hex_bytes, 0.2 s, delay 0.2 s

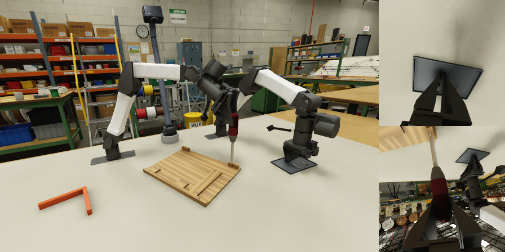R 151 203 605, 64 56 -53, 64 0 77, 35. L 389 385 633, 0 100 0, 92 0 38, 10. Camera 1161, -2 33 94, 100 5 0

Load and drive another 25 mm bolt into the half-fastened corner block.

7FA80780A8067E380AAB18027F67FE80A7FF7F2FFF
